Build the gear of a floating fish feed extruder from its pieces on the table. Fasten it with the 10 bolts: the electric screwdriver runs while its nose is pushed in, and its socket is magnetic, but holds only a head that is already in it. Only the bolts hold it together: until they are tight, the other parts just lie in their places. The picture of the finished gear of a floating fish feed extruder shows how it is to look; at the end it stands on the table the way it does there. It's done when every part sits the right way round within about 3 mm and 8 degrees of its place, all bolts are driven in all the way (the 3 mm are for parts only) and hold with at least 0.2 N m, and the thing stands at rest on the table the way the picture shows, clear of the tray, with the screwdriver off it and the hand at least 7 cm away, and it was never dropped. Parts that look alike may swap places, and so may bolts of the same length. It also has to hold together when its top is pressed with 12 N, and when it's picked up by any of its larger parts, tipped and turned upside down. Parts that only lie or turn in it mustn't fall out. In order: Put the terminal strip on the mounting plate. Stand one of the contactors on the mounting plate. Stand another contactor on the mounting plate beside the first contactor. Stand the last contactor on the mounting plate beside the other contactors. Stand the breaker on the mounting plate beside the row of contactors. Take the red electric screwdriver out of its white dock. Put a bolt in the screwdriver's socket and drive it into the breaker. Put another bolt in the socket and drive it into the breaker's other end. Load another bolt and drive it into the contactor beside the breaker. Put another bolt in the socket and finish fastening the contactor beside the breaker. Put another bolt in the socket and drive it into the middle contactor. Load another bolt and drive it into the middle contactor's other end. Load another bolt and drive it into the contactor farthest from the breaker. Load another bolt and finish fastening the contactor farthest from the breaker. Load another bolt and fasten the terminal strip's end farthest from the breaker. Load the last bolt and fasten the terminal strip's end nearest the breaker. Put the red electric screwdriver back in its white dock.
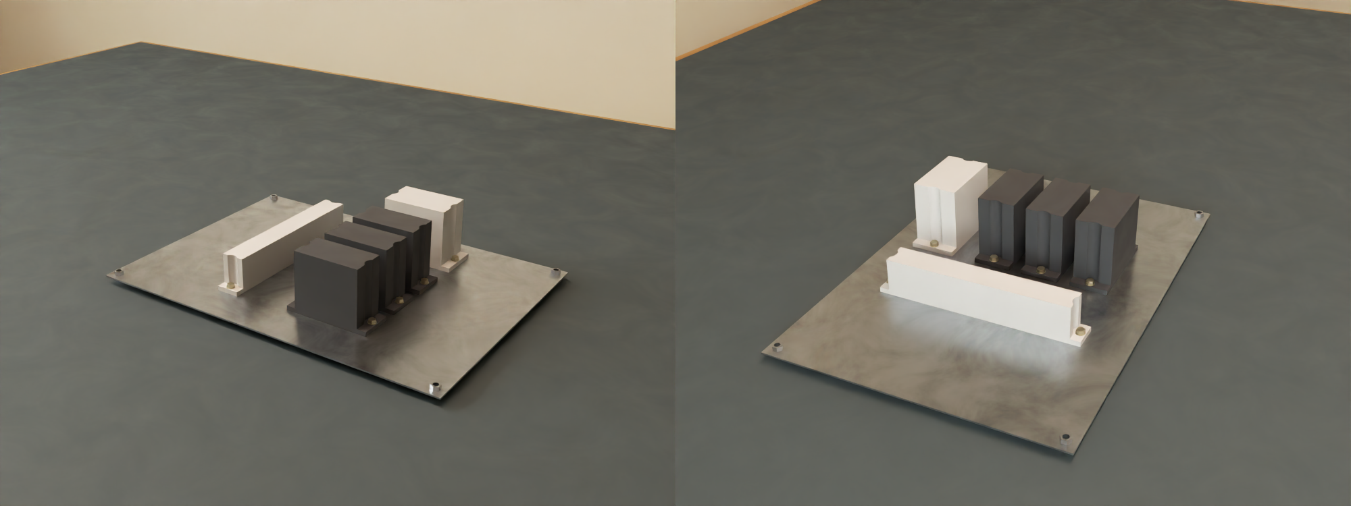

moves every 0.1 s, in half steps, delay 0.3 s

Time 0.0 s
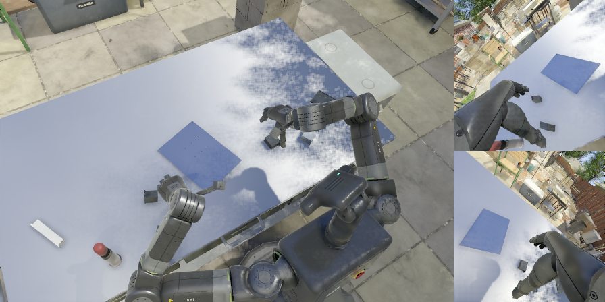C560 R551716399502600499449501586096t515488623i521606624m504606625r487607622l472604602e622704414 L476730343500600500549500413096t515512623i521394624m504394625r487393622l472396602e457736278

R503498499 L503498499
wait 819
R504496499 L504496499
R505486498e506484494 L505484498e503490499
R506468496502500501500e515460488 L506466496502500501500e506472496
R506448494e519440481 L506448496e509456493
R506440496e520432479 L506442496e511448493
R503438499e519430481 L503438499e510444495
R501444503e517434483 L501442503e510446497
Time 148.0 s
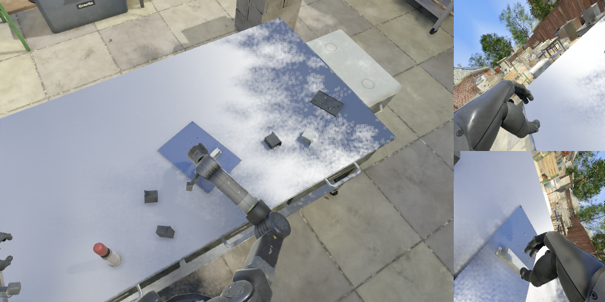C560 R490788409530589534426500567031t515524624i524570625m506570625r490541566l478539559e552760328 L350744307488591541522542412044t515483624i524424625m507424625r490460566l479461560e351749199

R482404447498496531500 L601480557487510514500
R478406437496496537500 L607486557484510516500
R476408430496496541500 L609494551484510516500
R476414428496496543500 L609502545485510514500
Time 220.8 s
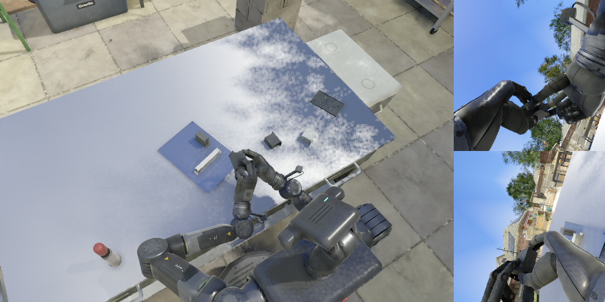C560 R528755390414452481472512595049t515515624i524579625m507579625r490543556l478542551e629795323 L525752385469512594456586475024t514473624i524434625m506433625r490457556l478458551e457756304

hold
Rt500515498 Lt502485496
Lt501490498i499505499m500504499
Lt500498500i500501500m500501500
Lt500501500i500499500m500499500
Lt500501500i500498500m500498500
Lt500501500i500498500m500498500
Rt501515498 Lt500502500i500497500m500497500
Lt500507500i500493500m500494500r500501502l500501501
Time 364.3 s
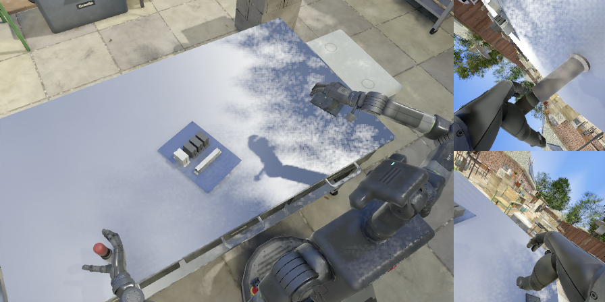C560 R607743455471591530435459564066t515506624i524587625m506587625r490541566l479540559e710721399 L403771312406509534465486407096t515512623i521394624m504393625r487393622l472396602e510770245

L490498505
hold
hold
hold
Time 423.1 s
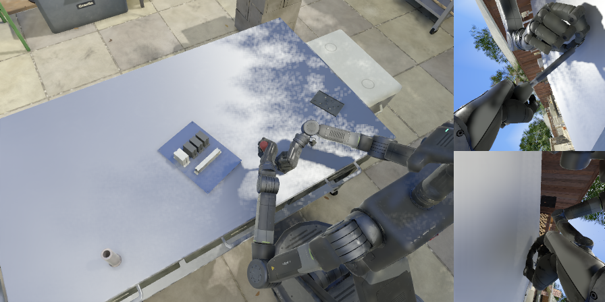C560 R569806414418557491511501401000t518541606i520552608m507545563r490543556l478542551e675773419 L545774423446529579422518440000t535438604i520465571m506466571r491470568l479472566e547781297

Rm500500499
Rt501504498
hold
hold
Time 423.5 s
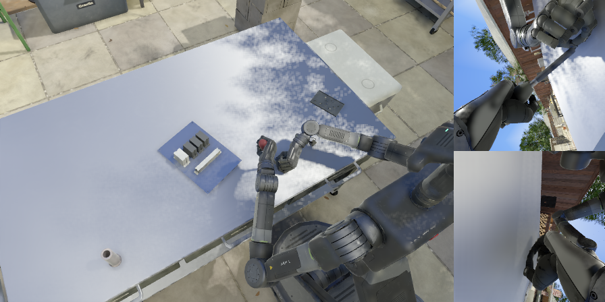C560 R569806414418557491511501401000t517541606i519551607m507545563r490543556l478542551e675773419 L543771423446529579422518440000t535438604i520465571m506466571r491470568l479472566e545779297

hold
hold
hold
hold
hold
Lr499490481
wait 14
Lr500490482
hold
Lm499489484
hold
Lr499490482
hold
hold
hold
hold
hold
hold
Li502492484
hold
hold
Lr498490482
hold
Li501492485m500489484
hold
hold
hold
hold
Lr499490482
hold
hold
hold
hold
hold
Li500492485
hold
hold
hold
hold
Li501492485
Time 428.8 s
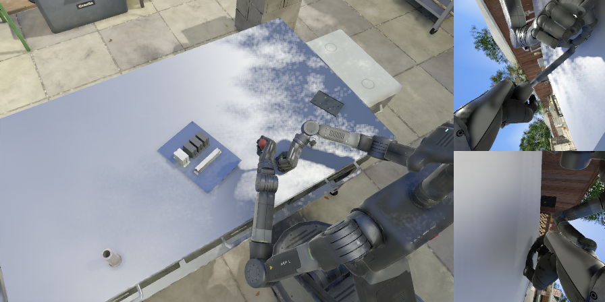C560 R569806414418557491511501401000t518541606i520551607m507545562r490543556l478542551e675773419 L543771423446529579422518440000t535438604i519465571m505466571r491470568l479472566e545779297

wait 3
Rt501506497i501494497m500500501 L498490499
R504498499t502513492i502488492m500500502r500499501l500499501 L490470499
R513492500t502513491i502487491 L474452495500498500500
R530478506498502499500t501507495i500493495m500499504r500499504l501499503 L454446492499490504500
R542456515496508499500t501501499i500500499m499500506r500499504l500499503 L434450488495482507500
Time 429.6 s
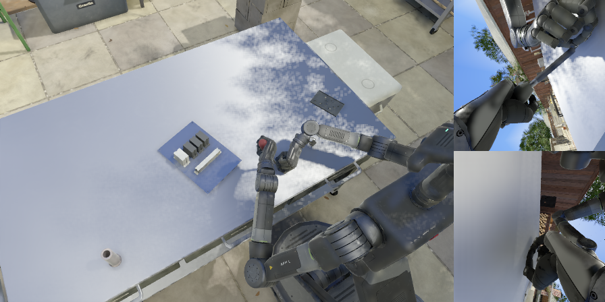C560 R569806414418556491511501401000t518541606i521550607m507545563r490543556l478542551e675773419 L543770423446529579422518440000t535438604i520465571m505466571r491470568l479472566e545779297

R547432529489518494500t500492501i498511501m499499508r500498507l501498506 L417460484493472513500e500500511
R547420542484528492500t500491502 L405472480493466514500
R549418555478538490500t500492501m500499504r500499505l500499504 L400478478492462516500
R552432563474544489500m500500502r500500502l500500502 L397480479492462516500r500490482
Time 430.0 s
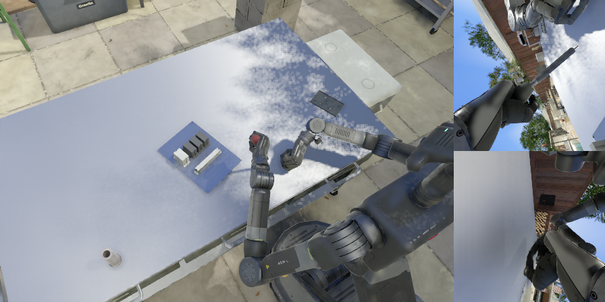C560 R575801416419558494507499400000t517541606i520551607m506544569r490541560l478540554e681773421 L532760421439528574427515434000t535438604i520465571m505466571r491470568l479472566e540775298

R555448568472548488500i500501500 L395480480492462516500
R556468570472550488500 L395480480493462514500
R556484570473550486500 L398478481493462514500e504508537
R558494575471550486500e565482502 L397478481492462516500r499490482
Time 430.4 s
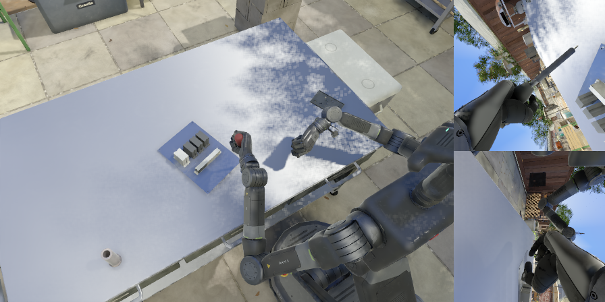C560 R585787427423564505480485403004t517533607i518561608m506543574r490540566l479539559e693770424 L511756417420523555444504417000t535438604i520465571m505466571r491470568l479472566e541776301

R558496575471552486500 L396478483492462516500
R556496575473552486500 L394478482492462516500
R555496572473550486500 L396480483495464515500
R557496573473550486500 L398486483495466515500
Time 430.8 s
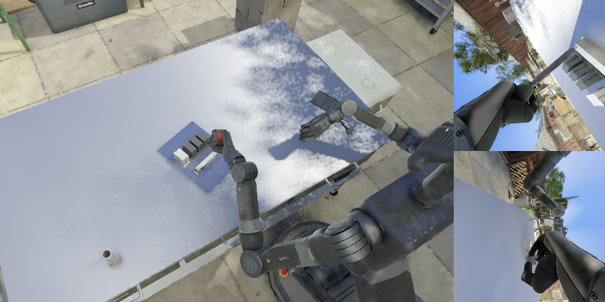C560 R596784442434573517447471420005t517532607i518561608m506544574r490540566l479539560e706767425 L489752412407515532467495406000t535438604i520465571m505466571r492470568l479472566e541777307

R558496575473552486500 L409504487495470513500
R556496575473552486500 L431528493494476511500
R556496575471552486500 L460552499496486505500
R556496575471550486500 L483564505r498490482
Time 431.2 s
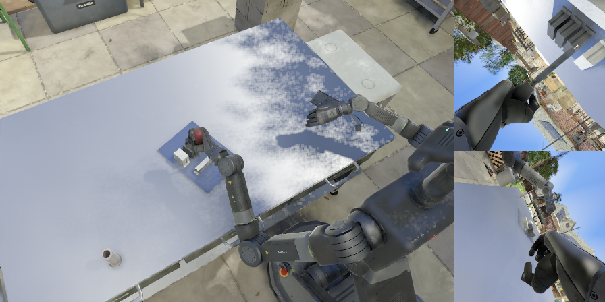C560 R608784457448583523421464450005t517532607i518561608m506544574r490540566l479539560e717763425 L468749408401506508491489401000t535438604i520465571m505466571r491470568l479472566e540775316

R555496574473550486500 L494560504
R555496574473550486500e514468513 L497546503500500500500
R556496577473552486500 L499522502
R558498577473552486500 L502506501i502492485
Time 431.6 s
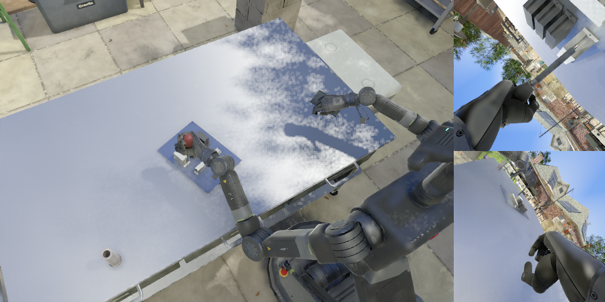C560 R620784472465591521407467487005t517532607i518561608m506544574r490540566l479539560e723757426 L460759408400502500500487401000t535438604i520465571m505466571r491470568l479472566e543777321

R558504577473550486500 Lr499490482
R558514577473550486500t500501500i500499500
R555534574473548486500 Li501492485
R547548565477544488500
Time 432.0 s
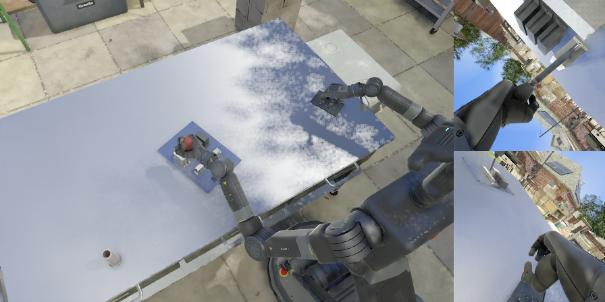C560 R631785487479597512406477526005t517532607i518561608m506544574r490540566l479539560e725751429 L460764409400502499500487401000t535438604i520465571m505466571r491471568l479472566e545779321

R538550554481534489500t500503498i500497498m500500499r500500499l500500499
R527540537488524492500t501506497i501494497m500500497r500500497l500500497
R515520518495512496500t501508496i501493496m500500497l501500497
Rt500498501i500502501m500500499r500500499l501500500
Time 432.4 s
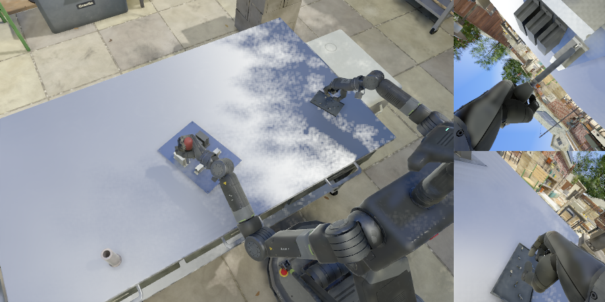C560 R642792501489599499418492557004t517533606i518561608m506544574r490540566l479539560e721750431 L460764409400502499500487401000t535438604i520465571m505466571r491470568l479472566e545779321

Rm500500502r500500502l500500502
Rt499495503
Rm500500502r500500502
Rl500500501
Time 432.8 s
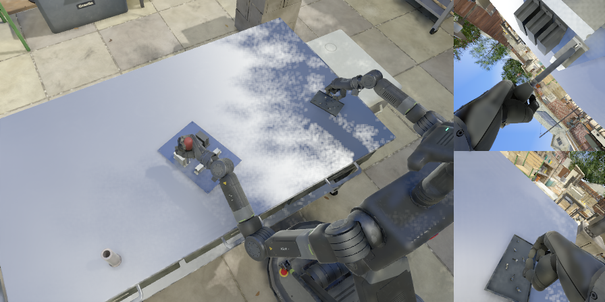C560 R645797505492600496423496563000t518537604i519557606m506543571r490540564l479539557e718750432 L460764409400502499500487401000t535438604i520465571m505466571r491470568l479472566e545779321

Rm500500501
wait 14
Li500492485
Ll499487482
hold
hold
hold
Li501492485l498488482
hold
hold
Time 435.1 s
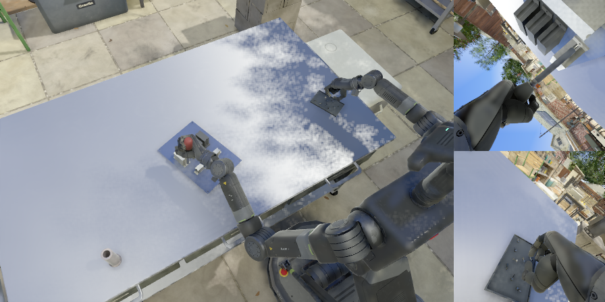C560 R645797505492600496423496563003t517534607i519560607m506543574r490540566l479539560e718750432 L460764409400502499500487401000t535438604i519465571m505466571r491470568l479472566e545779321

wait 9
Li502492485
hold
hold
hold
hold
hold
hold
Li501492485
hold
hold
hold
hold
hold
hold
L497500501
L495504502
L494506504
L496504505r500490482
L499502504
L500502500
